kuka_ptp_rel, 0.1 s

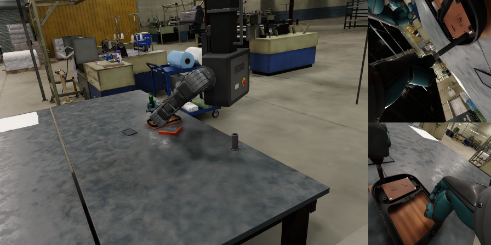R joints 42 50 -56 94 45 -52 42, 606 -238 76, -1 18 -98, 100 6 0, 2, tips 18 35 106, 19 59 108, 6 44 74, -10 41 65. L joints 48 7 -79 76 -41 -63 6, 663 -31 160, 83 55 -5, -55 84 3, 0, tips 35 -64 103, 20 -38 67, 5 -37 67, -9 -35 60. Torso joints 346. Base. Camera -641 1418 772, 52 -78 -36, -85 -53 -8

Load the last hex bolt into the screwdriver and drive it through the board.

R: PTP_REL {A1 0.04, A2 -0.01, A3 0.01, A4 -0.06, A5 0.04, A6 0.01, A7 -0.06}
R: GRIP(1.6)
L: PTP_REL {A1 0.02, A2 -0.15, A3 0.01, A4 -0.14, A5 -0.03, A6 0.00, A7 0.01}
